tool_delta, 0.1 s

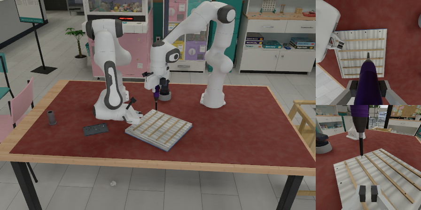R -109 866 1333, 89 29 35, 37 -4 -93, 9. L -7 720 1395, -4 100 2, 60 1 80, 35. Camera 973, 0 51 86, 100 0 0

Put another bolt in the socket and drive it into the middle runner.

R480501450502478492501 L496540522499500504490
